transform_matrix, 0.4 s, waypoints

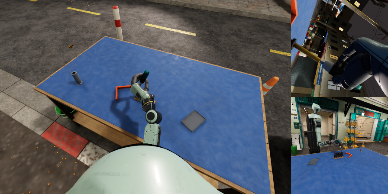R 660 -41 222, 94 -34 -3, 33 89 30, 24, tips 18 32 149, 26 75 150, 5 74 150, -17 73 147. Base. Camera 104 -7 773, 61 -6 -79, -10 -100 0
matrix: 0.074 0.334 0.940 0.660 0.291 0.894 -0.341 -0.041 -0.954 0.299 -0.031 0.222; gripper: 0.024; thumb: 0.018 0.032 0.149; index: 0.026 0.075 0.150; middle: 0.005 0.074 0.150; ring: -0.017 0.073 0.147
base: 0.000 0.000 0.000

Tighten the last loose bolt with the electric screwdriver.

matrix: 0.127 0.323 0.938 0.653 0.384 0.856 -0.347 -0.054 -0.915 0.404 -0.015 0.218; gripper: 0.009; thumb: 0.020 0.058 0.142; index: 0.026 0.060 0.145; middle: 0.005 0.067 0.147; ring: -0.015 0.065 0.144
base: 0.000 0.000 -0.001
